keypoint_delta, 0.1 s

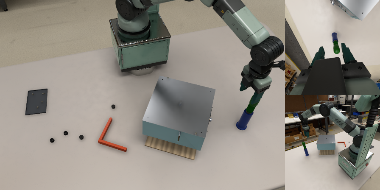R 402 802 640, 7 100 3, -39 0 92, 58. Camera 1085, 0 78 62, 100 0 0

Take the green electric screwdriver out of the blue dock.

R554509528482500499485500490
